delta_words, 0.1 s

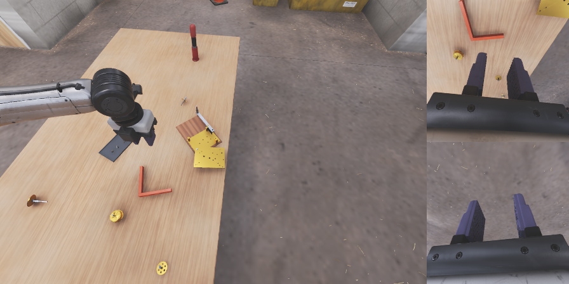R 652 585 -78, 3 100 4, -83 0 56, 44. L -203 417 256, 0 100 0, 99 0 -11, 32. Base. Head 8 60. Camera 710, 0 87 50, 100 0 0

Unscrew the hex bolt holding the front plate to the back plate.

R right 5 down 8 away 41 tipaway 5 ccw 8 tipright 4 L right 0 B500500500
